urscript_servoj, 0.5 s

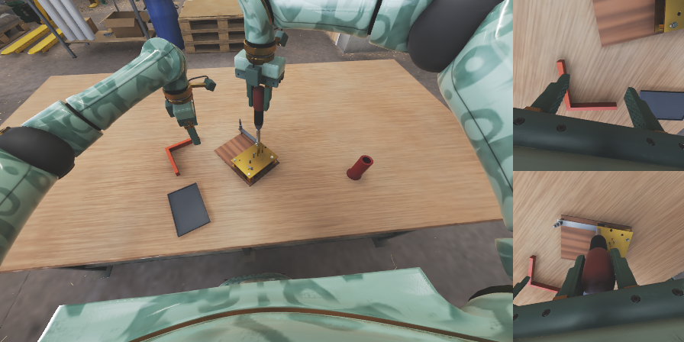R joints 115 9 -106 65 -103 100 51, 593 -51 207, 0 0 -100, -50 -87 -1, 35. L joints 84 24 -68 75 113 -123 10, 594 156 117, 0 0 -100, -98 -20 0, 80. Torso joints 253. Base. Camera 171 -6 513, 54 -5 -84, -9 -100 0
servoj([2.0106, 0.1594, -1.8506, 1.1283, -1.7930, 1.7539, 0.8980]) # right
rq_move(173) # right
servoj([1.4579, 0.4171, -1.1904, 1.3019, 1.9707, -2.1422, 0.1775]) # left
rq_move(70) # left
set_torso([0.253])
set_base([0.000, 0.000, 0.0000])

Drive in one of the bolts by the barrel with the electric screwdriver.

servoj([1.9977, 0.1604, -1.8504, 1.1263, -1.7916, 1.7455, 0.8996]) # right
rq_move(196) # right
servoj([1.4589, 0.4152, -1.1899, 1.2973, 1.9708, -2.1427, 0.1752]) # left
